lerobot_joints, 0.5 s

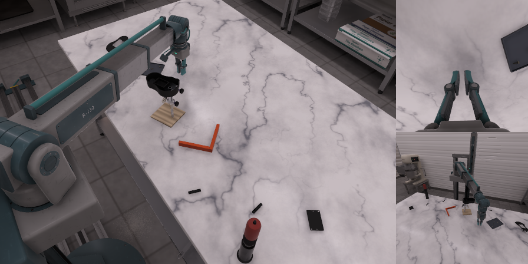R joints -33 80 173 173 -1 -79 19, 721 430 52, 2 1 -100, -25 97 0, 10. Torso joints 691. Base. Camera 141 -568 972, 36 54 -76, 83 -56 0
{"j1.pos": -32.8, "j2.pos": 79.9, "j3.pos": 173.1, "j4.pos": 173.1, "j5.pos": -0.6, "j6.pos": -78.7, "j7.pos": 18.6, "grip.pos": 11, "t1.pos": 691.4, "forward.pos": 0.0, "left.pos": 0.0, "turn_left.pos": 0.0}

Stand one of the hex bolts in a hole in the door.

{"j1.pos": -42.3, "j2.pos": 80.0, "j3.pos": 177.3, "j4.pos": 177.3, "j5.pos": 0.0, "j6.pos": -79.5, "j7.pos": 20.4, "grip.pos": 11, "t1.pos": 691.4, "forward.pos": 0.0, "left.pos": 0.2, "turn_left.pos": 0.0}
